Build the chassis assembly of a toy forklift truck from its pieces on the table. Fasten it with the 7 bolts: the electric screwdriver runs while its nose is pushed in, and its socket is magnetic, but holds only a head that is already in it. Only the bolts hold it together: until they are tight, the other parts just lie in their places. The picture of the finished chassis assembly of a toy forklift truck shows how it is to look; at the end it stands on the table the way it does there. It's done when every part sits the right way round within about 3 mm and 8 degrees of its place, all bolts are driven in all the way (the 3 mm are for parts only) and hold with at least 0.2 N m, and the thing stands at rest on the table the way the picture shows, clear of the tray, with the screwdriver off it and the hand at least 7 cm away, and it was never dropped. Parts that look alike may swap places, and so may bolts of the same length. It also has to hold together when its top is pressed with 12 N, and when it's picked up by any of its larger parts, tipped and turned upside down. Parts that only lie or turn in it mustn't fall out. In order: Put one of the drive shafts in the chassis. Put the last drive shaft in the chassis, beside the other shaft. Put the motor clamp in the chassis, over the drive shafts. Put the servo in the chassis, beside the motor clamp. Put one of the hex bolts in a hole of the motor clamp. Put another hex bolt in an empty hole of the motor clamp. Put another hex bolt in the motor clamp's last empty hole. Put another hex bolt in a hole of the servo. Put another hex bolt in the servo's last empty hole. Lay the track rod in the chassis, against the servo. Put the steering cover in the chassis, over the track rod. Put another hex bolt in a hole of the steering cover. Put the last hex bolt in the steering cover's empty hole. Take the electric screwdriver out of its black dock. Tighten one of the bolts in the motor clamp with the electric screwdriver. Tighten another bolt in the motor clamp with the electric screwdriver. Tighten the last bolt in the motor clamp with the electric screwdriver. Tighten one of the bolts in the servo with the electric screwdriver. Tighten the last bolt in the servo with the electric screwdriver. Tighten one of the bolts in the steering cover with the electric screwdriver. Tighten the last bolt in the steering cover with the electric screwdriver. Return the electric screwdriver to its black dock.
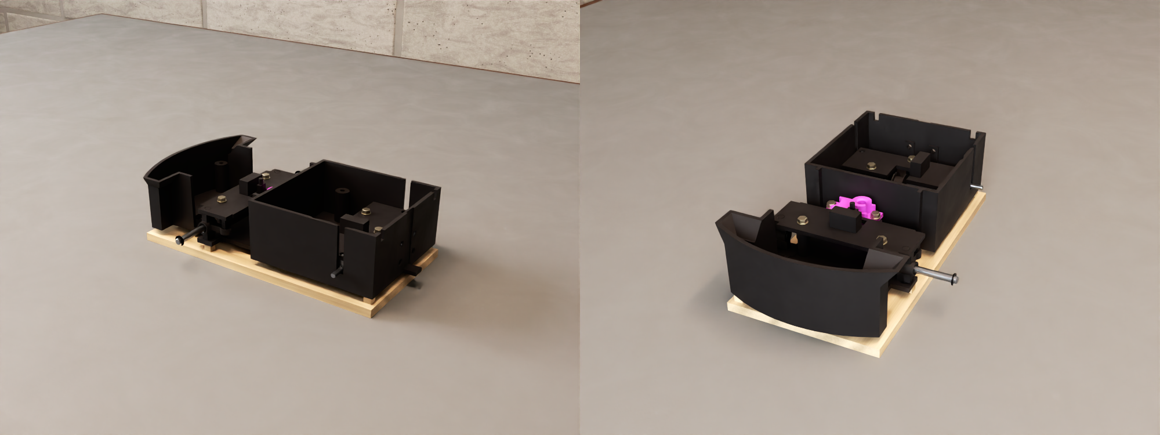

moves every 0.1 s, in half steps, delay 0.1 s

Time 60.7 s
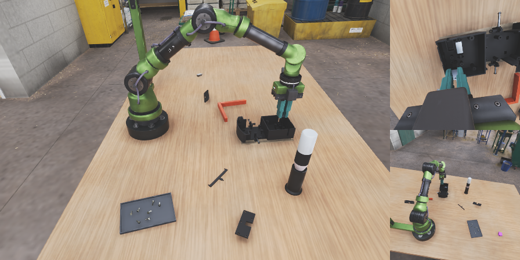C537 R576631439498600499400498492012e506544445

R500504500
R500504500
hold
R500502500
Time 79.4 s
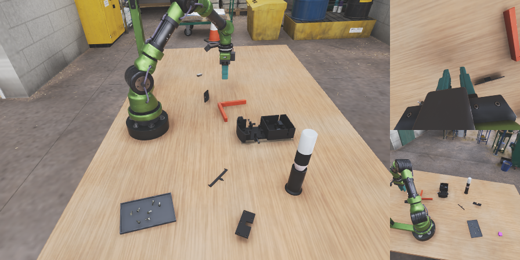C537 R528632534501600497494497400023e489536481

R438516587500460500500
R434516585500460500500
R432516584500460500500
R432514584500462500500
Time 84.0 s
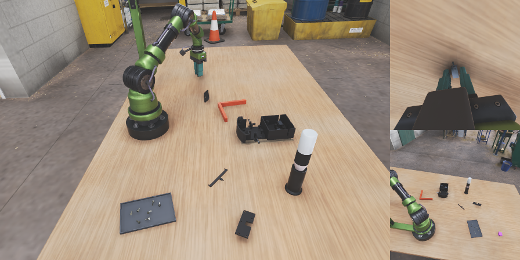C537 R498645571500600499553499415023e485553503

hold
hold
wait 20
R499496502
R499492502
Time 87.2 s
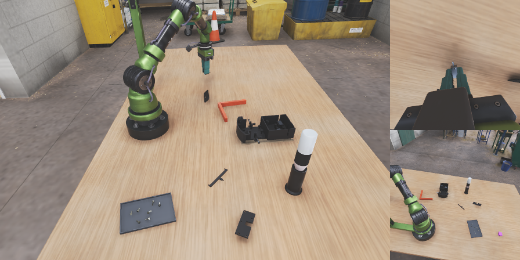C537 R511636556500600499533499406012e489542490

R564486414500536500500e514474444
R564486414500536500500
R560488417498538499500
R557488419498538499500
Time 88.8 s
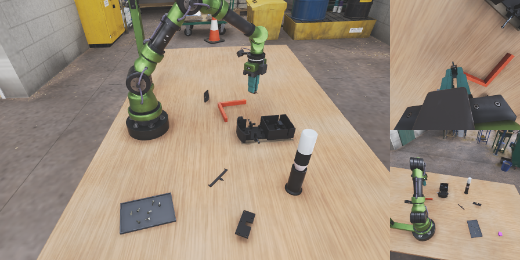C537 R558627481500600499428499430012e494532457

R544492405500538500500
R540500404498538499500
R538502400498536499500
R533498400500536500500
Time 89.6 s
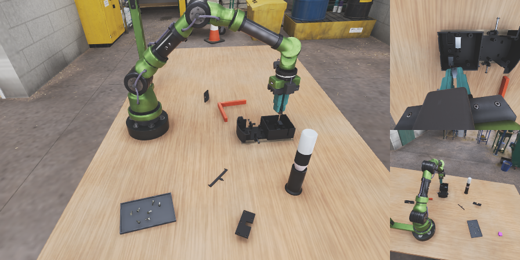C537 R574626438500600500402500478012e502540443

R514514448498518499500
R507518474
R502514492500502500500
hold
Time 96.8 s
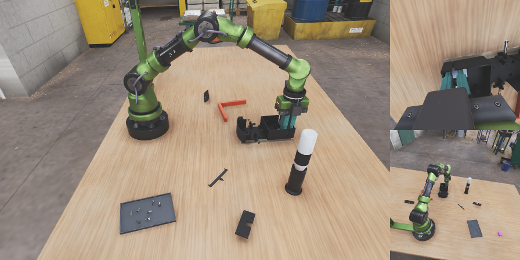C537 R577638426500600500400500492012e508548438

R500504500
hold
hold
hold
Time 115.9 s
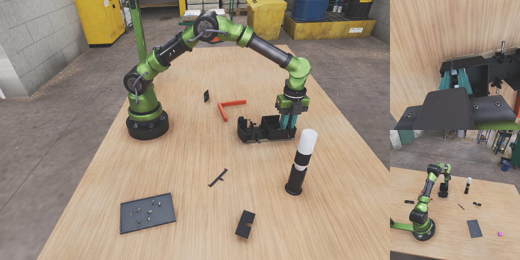C537 R577633425500600500400500492017e506546438

R473424479500516500500
R449434464500528500500
R431448452500538500540
R420462446499546502540
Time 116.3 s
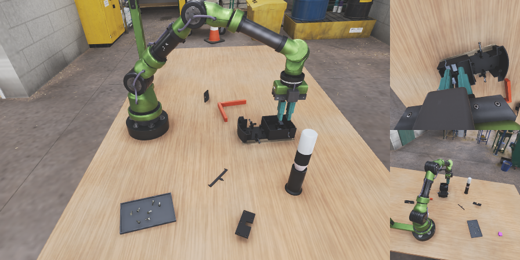C537 R567619418500600500401500511017e496535438

R417470442499552502540
R419478439500558500540e447464490
R423482432502562501540
R430488427502564501540
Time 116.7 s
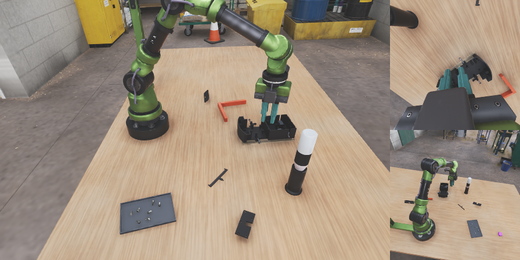C537 R552614407500600500411500546017e487528437

R436494420499566502540
R443502415499568502540
R451508410500568500540
R461514404500566500540
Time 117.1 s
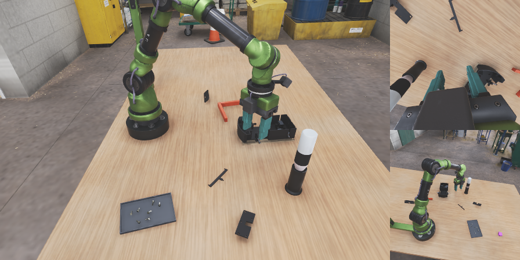C537 R538613387500600500449500586065e482526433

R468518399499564502529
R473524397499562502500
R478530397498558499500
R482534398498554499500
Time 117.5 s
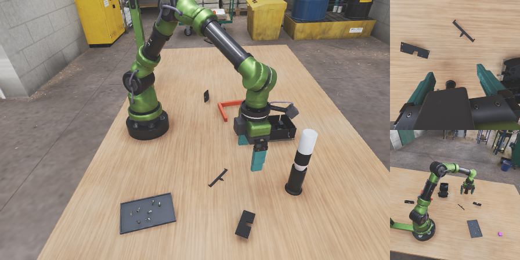C537 R532617368499600500488499599094e487531426

R489536397498550499500
R495542400498546499500
R495550407498542499500
R496558418498534499500
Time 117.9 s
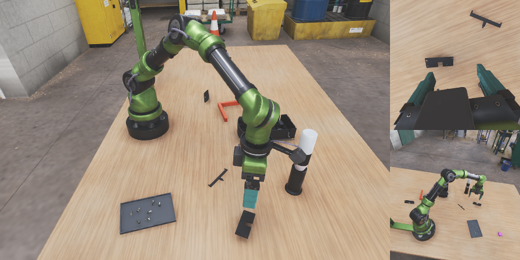C537 R530626346499600500525500597094e493543413

R498564436500526500500
R502556462500514500500
R505542487498506499500
R504522497
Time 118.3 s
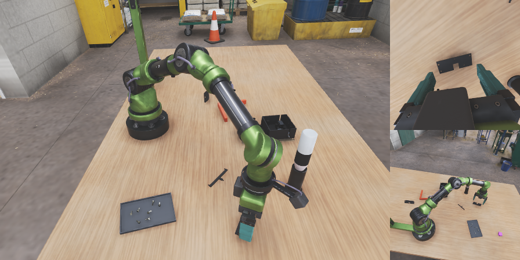C537 R529639335499600500541500591094e496559401

hold
hold
hold
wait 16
R501510503
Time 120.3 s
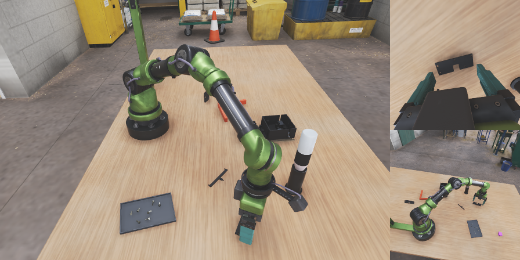C537 R530640335499600500541500591094e496559401

R502524505
R501530507
R501524503
R500516500e495504493
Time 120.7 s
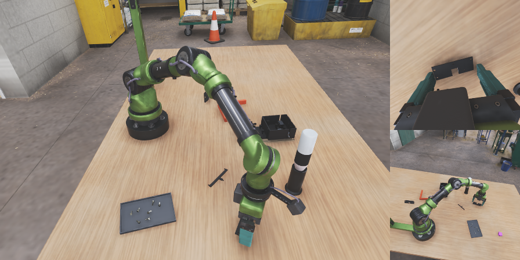C537 R530645336499600500541500591094e497561401

R501510498
R499506497
R501506498
R498504499
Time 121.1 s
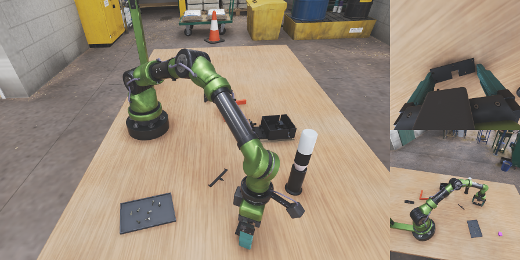C537 R530647336499600500541500591094e496561400

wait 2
R498504499500500500460
R498504499500500500460
R498504499500500500460
hold
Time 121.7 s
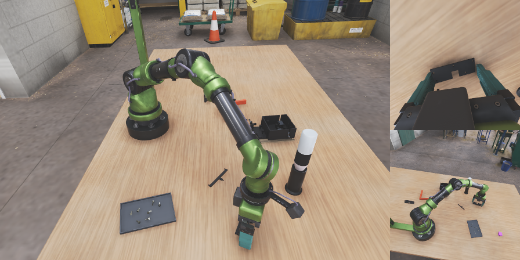C537 R530647335500600500541500591092e496561400

R500504500500500500490
R500504500500500500490
R500504500500500500490
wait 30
R500500500
R500494500
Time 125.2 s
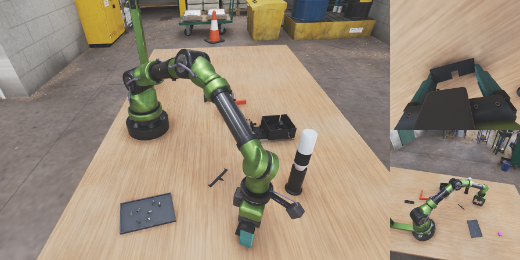C537 R530647335500600500541500591085e496561400

R500482500
R500470500
R503452506500498500500
R507432517502496501500
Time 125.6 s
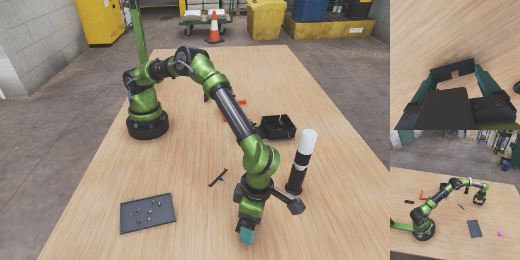C537 R530640336500600500540500592085e496558401

R514418533506490501500
R522416548509484500500
R532418563512480499500
R536426573513478500500
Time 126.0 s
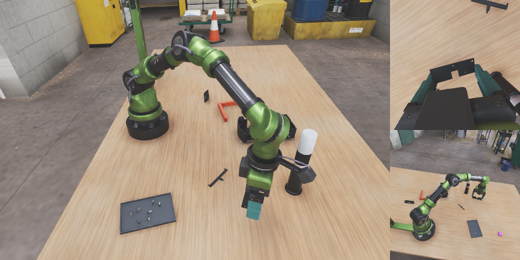C537 R534625344500600504532496595085e495552405

R538432582514474499500
R541436590514470499500
R542442595515470497500
R545452599518468496500
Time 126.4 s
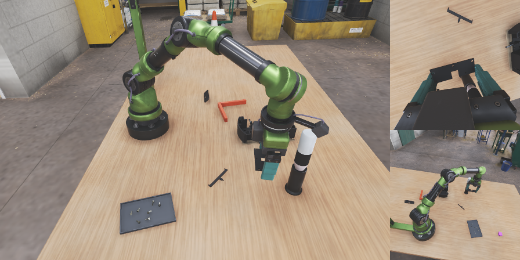C537 R543609364499599515510485598085e494543415

R542460600519466494500
R538466602520466492500
R534472607520466492500
R532476610519464490500
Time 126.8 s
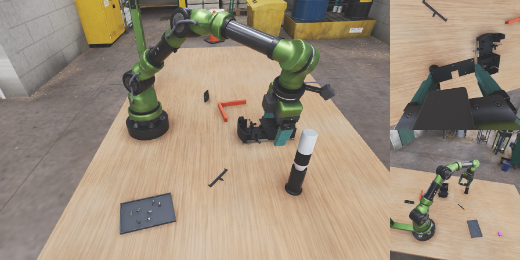C537 R552601386498596529484471595085e494539421

R531480612520464488500
R530486609521464486500
R530492609521464486500
R530496614522464484500
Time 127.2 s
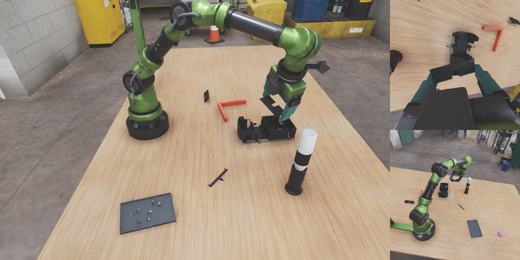C537 R557598407498592540460462584085e494537426

R529500615523464483500
R526502613522466480500
R524504612522466480500
R525508611522468480500e506502510
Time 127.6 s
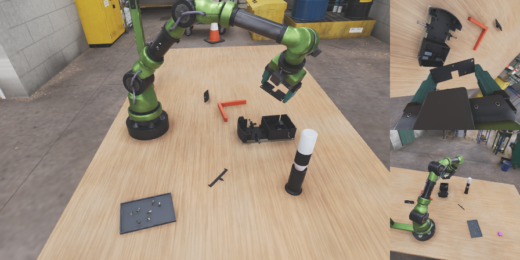C537 R563598432497584554435458563085e495535431

R527514607521470477500
R526518604522470476500
R523526605519472476500
R520534606519474476500
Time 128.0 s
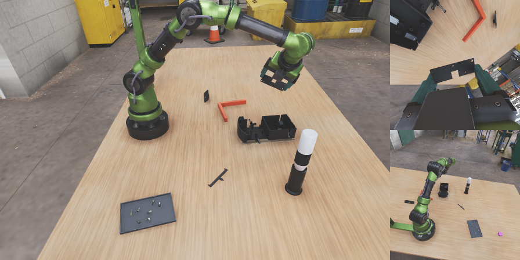C537 R569603458496574567414463536085e498538434

R519540605519476476500
R518548602519478476500
R513554595517480477500
R504562590516482479500
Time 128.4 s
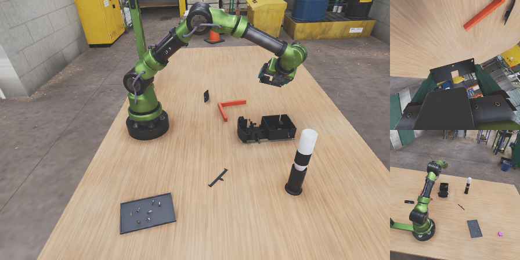C537 R573611477496566575405474518085e503541436

R502572581512486482500
R504582565511488483500
R507588547508492489500
R507586529506496494500
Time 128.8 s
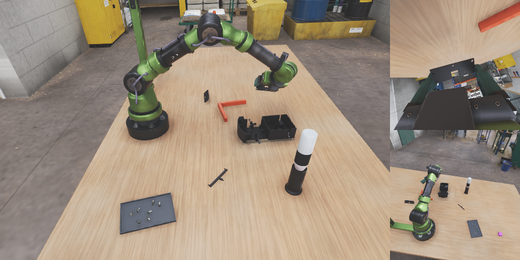C537 R573630494496559581401486505085e512553439

R506570514502498496500
R504548502
R501526498
hold
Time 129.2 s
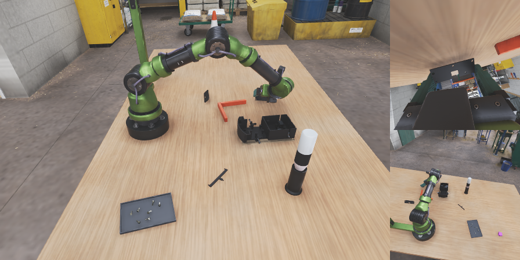C537 R574641496496558581401487504085e515560439

hold
hold
hold
hold
R500500500
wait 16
R500502500
R496504498
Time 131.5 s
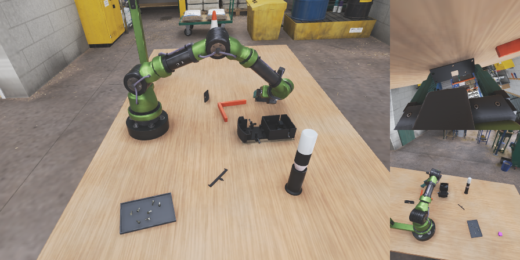C537 R574641496496558581401487504085e515561439

R494504499
R497504501
hold
R500502500
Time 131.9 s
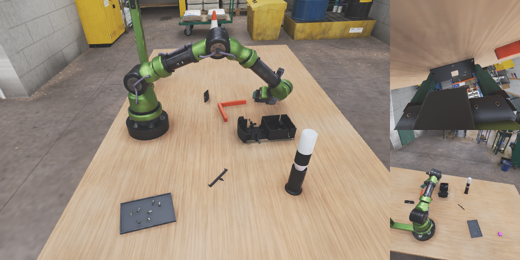C537 R574642496496558581401487504085e516561439

R498502499500500500514
hold
hold
hold
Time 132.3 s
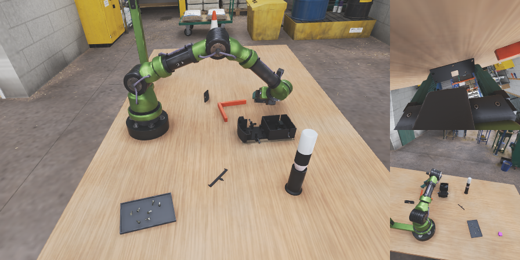C537 R573642496496558581401487504085e516561439

hold
hold
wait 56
R500484500
R500460500
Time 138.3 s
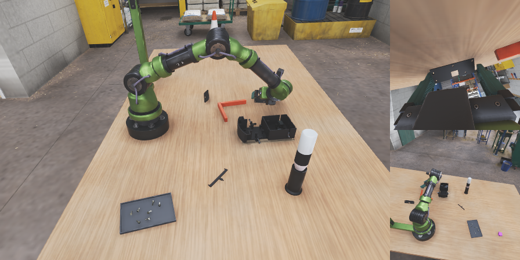C537 R573641496496558581401487504094e515560439

R500444500494496494500
R499444502485490490500
R495454504473480483500
R493468505462470477460
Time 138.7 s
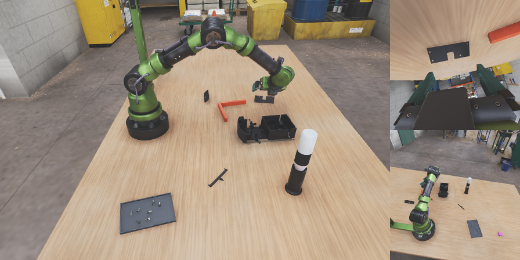C537 R573630496494567574400495497094e511551443

R492482502456464476460
R493490501453460477460
R493496501454456480460
R495498502455454483460
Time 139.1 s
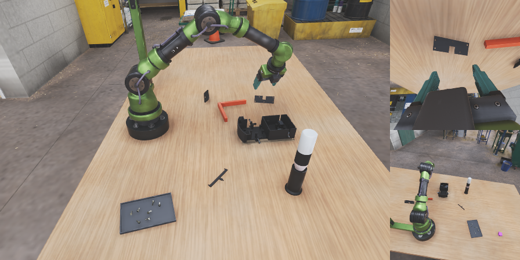C537 R571627497490589545405506468061e507546455

R496502500455454487460
R494504499456452490462
R492506498455450494500
R492506498455450499500
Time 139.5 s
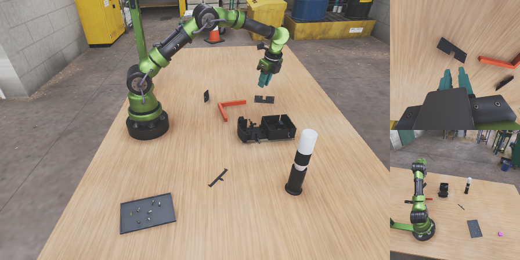C537 R570627497488598514420499440011e507547464

R491508500455452503500
R493510501456452506500
R493512501456452510500
R493516501456452515500
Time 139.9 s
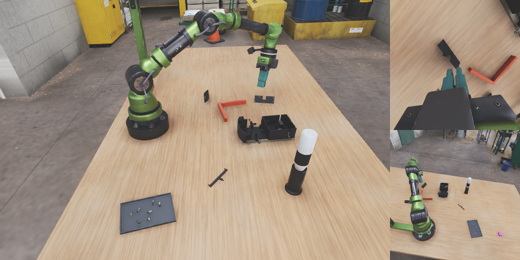C537 R568629496486595473451469418008e508557480

R493522501458456516500
R493530501461462518500
R496536500472472514500
R500538500484484509500
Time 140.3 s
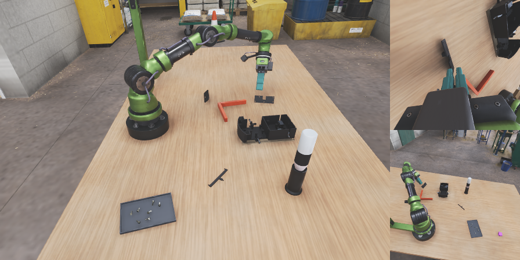C537 R567635497487582444479443421008e508572491

R503526499
R500512500
R500502500500500500500
hold
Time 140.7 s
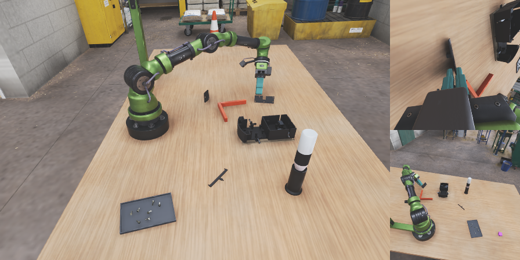C537 R567639497487580441483440422008e509576492

hold
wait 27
R499504497
R500510491
R499514488
